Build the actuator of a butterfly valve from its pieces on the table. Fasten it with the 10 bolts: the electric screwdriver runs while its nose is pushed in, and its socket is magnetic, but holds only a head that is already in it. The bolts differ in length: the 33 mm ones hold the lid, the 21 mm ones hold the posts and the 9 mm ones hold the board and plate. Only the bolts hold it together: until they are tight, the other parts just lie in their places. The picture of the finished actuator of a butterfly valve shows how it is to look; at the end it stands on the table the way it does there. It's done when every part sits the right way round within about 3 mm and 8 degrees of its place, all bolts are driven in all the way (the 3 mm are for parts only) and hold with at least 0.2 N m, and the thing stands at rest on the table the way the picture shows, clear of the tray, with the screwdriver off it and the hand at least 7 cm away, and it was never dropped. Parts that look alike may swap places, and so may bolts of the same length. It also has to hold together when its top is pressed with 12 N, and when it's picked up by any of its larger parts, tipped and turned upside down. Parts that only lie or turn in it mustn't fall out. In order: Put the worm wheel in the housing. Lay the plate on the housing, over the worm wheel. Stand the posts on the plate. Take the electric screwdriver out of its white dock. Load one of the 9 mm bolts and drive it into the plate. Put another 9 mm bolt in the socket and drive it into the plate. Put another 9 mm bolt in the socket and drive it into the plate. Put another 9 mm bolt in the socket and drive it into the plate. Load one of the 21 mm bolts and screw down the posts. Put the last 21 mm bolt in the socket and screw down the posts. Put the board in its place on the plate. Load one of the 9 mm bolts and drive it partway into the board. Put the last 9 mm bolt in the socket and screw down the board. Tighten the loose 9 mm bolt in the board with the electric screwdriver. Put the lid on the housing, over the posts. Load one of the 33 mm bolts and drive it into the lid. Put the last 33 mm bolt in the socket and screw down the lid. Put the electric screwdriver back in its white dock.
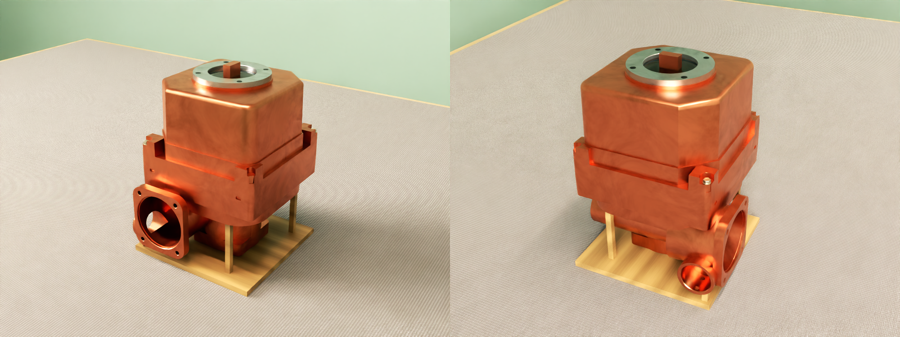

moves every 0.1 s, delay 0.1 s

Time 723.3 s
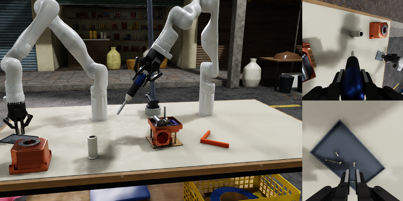C515 R341624543501600503584497554010e376481577 L485559528445583491418444486032e569472599

hold
hold
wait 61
R500501500
R501504500
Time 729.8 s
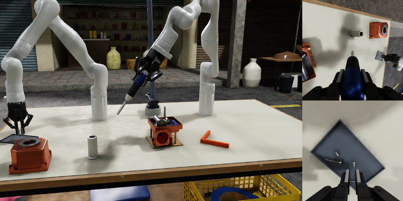C515 R341624543501600503584498555010e376481577 L485559528445583491418444486032e569472599

R502509500500499500500
R503513501500498500500
R503513501
R502511500
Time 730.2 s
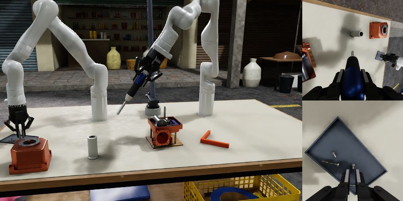C515 R342629543501600503583498556010e374483575 L485559528445583491418444486032e569472599

R501508500
hold
hold
hold
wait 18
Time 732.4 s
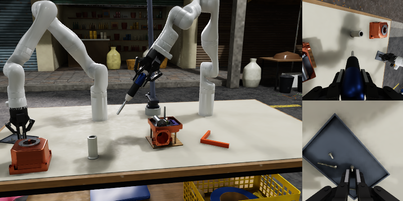C515 R343630543500600503583498556010e374484574 L485559528445583491418444486032e569472599

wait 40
R499502500500500500495
R499502500500500500495
R499502500500500500495
R500499501
